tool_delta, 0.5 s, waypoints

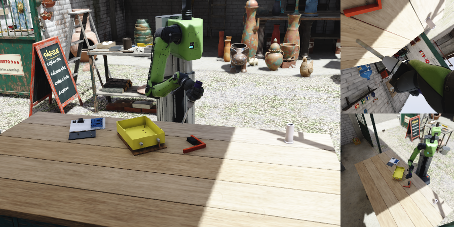R 93 527 1576, -15 -21 -96, 86 46 -24, 0, tips 36 63 103, 20 35 71, 5 34 71, -9 30 66. Base. Camera 1590, -1 37 93, 100 3 0

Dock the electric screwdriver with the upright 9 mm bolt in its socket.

R507486503500501500500t498502499i502510487m500509483r499513486 B500500499
